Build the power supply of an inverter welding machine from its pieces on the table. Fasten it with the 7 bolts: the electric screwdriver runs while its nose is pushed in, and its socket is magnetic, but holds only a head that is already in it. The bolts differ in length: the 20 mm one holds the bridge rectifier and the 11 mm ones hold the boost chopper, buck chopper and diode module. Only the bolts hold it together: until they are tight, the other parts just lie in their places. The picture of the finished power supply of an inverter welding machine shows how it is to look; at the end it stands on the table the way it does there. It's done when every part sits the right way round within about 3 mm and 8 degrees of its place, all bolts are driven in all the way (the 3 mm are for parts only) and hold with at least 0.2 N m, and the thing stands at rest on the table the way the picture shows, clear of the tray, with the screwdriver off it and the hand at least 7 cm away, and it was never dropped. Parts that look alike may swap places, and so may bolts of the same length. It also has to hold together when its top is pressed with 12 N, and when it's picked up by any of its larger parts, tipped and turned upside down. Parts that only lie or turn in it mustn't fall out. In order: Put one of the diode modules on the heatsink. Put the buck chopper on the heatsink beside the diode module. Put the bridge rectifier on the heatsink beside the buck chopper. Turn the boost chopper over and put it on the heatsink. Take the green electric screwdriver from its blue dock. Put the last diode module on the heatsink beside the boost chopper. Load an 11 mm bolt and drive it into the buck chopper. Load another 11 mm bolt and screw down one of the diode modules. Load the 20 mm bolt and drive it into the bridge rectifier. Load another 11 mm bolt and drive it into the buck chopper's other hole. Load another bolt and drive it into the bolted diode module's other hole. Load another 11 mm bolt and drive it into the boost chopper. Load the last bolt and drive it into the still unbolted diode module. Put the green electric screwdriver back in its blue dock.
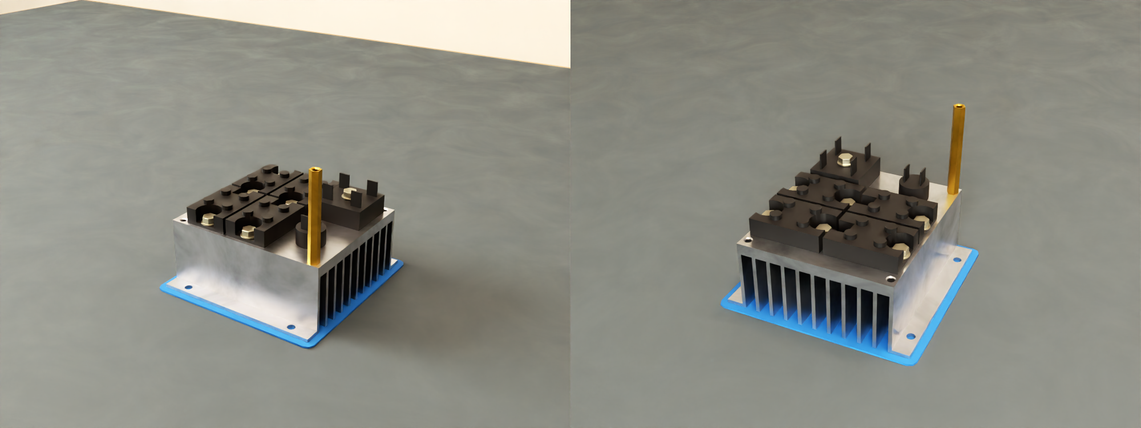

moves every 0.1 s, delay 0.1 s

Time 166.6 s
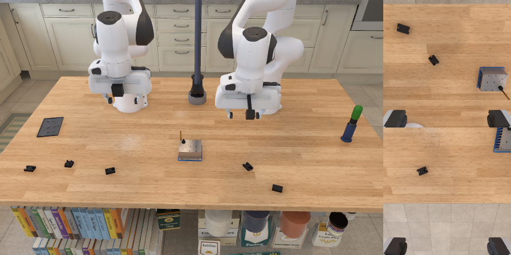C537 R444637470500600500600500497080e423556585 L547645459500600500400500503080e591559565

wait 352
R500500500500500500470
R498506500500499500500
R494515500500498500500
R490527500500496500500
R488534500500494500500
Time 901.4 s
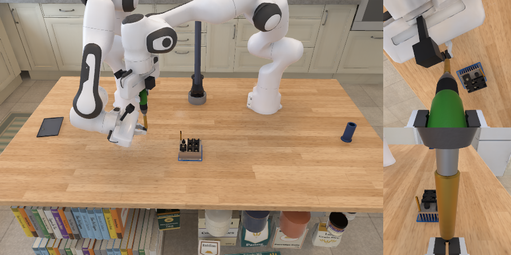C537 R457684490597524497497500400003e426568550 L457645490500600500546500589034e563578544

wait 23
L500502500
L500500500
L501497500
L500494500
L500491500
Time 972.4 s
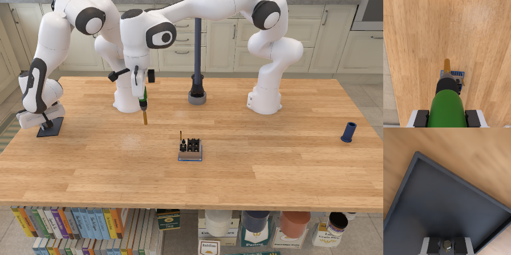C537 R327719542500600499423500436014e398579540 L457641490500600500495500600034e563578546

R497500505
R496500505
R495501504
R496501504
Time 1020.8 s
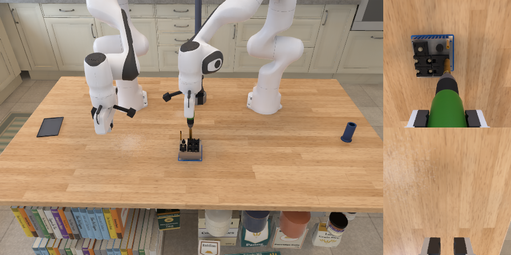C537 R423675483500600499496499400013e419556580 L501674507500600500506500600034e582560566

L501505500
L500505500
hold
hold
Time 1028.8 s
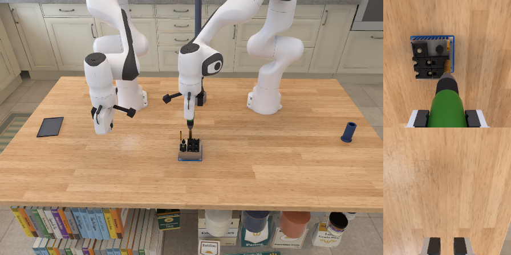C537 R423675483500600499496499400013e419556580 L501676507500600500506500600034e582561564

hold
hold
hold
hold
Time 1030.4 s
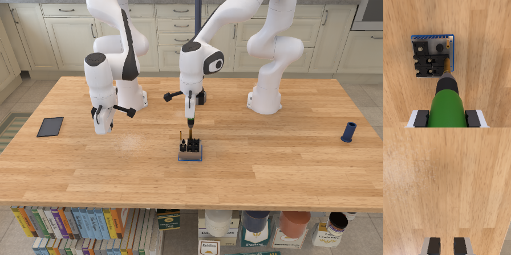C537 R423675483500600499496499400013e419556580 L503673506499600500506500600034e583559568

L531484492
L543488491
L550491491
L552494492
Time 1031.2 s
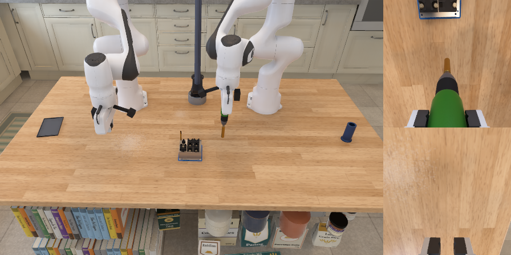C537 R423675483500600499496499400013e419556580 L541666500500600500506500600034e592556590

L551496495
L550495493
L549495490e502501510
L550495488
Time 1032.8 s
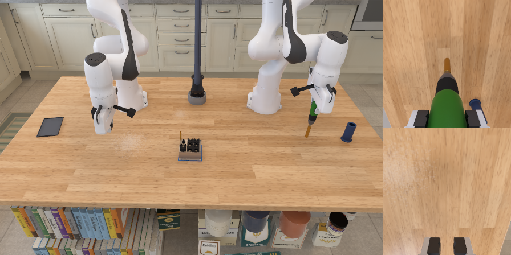C537 R423675483500600499496499400013e419556580 L627661495499600500506500600034e600556598

L547496525e497502510
L547494525
L548493523
L549493520
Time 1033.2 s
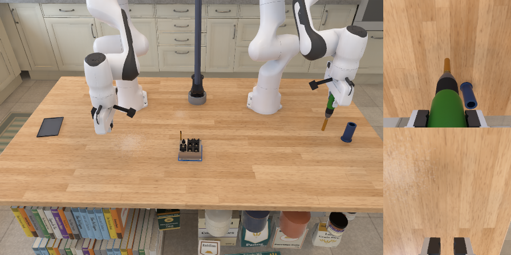C537 R423675483500600499496499400013e419556580 L647659506499600500506500600034e600557602

L549494518
L550493517
L551493518
L546495518
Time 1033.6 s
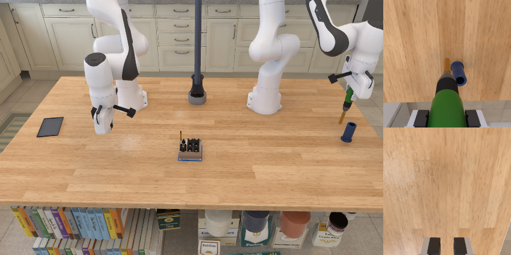C537 R423675483500600499496499400013e419556580 L668657513499600500506500600034e603556600

L539499518
L527503514
L517506509
L508505504
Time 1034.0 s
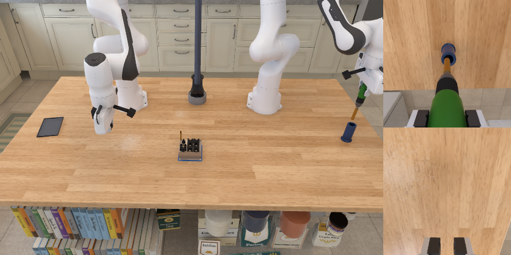C537 R423675483500600499496499400013e419556580 L681658519499600500506500600034e605556597

hold
hold
hold
hold
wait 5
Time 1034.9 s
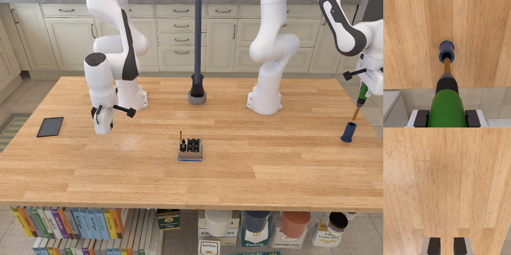C537 R423675483500600499496499400013e419556580 L681658519500600500506500600034e606556596

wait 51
L500502500
L500506500
L501513500
L501520500
L500527501
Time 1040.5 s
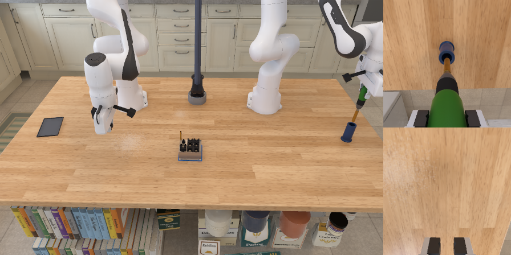C537 R423675483500600499496499400013e419556580 L682662519500600500506500600034e608556593

L500532500
L500533499
L499531499
L499526500
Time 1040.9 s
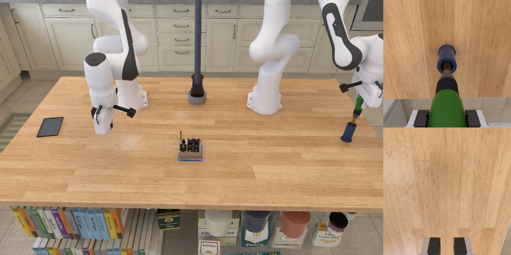C537 R423675483500600499496499400013e419556580 L682674519500600500506500600034e611556586

L500521500
L501515501
L500509501
L500505500
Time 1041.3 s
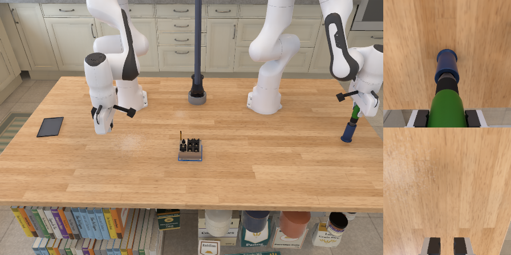C537 R423675483500600499496499400013e419556580 L682684519500600500506500600034e615557578

hold
L500503500
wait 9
L500504500500500499522
hold
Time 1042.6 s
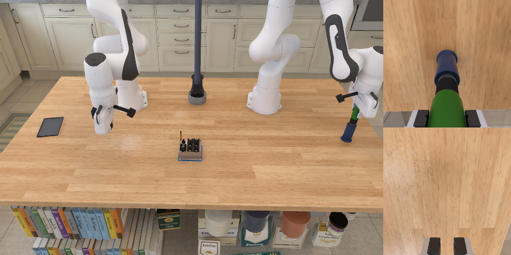C537 R423675483500600499496499400013e419556580 L682685519500600500506500600034e615557577

hold
hold
hold
hold
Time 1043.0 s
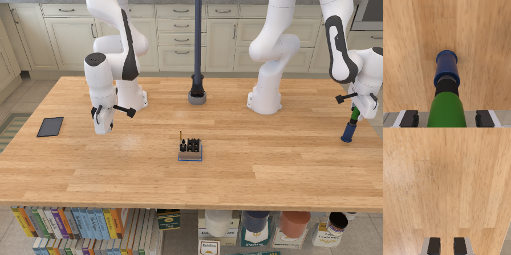C537 R423675483500600499496499400013e419556580 L682686519500600500506500600056e615558576

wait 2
L500496500
L500489499
L500481499
L497475499
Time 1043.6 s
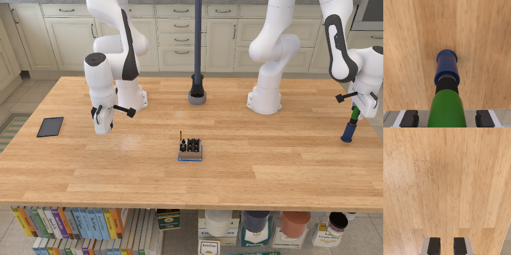C537 R423675483500600499496499400013e419556580 L682683519501600500506500600056e614557580

L493471500
L488469500
L483469501
L479469501
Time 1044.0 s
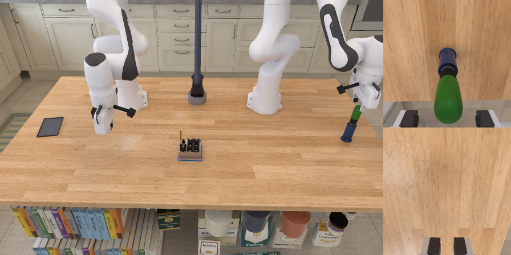C537 R423675483500600499496499400013e419556580 L678670519501600500506500600056e608556593

L479472500e480502527
L483477500
L488486500
L495494500
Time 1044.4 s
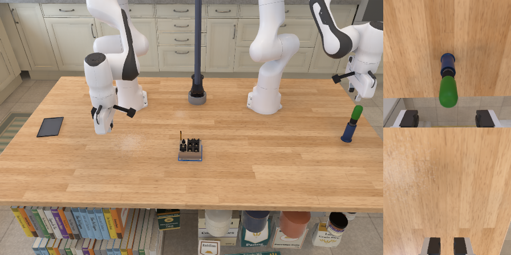C537 R423675483500600499496499400013e419556580 L670660519501600500505500600056e601557603

L498499500
hold
hold
hold
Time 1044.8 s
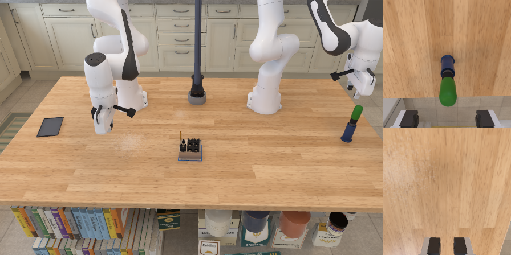C537 R423675483500600499496499400013e419556580 L669659519501600500506500600056e601557603

hold
hold
hold
hold
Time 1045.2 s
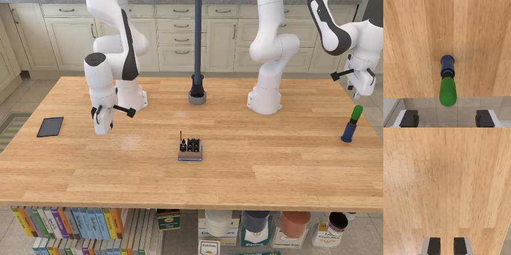C537 R423675483500600499496499400013e419556580 L669659519500600500506500600056e601557603

hold
hold
hold
hold
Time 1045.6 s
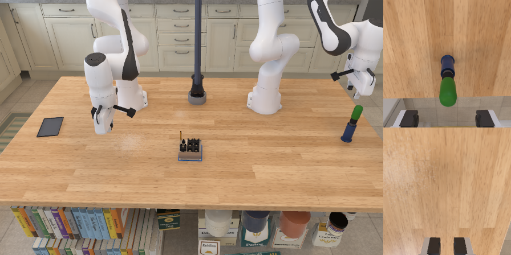C537 R423675483500600499496499400013e419556580 L669659519500600500506500600056e601557603

done
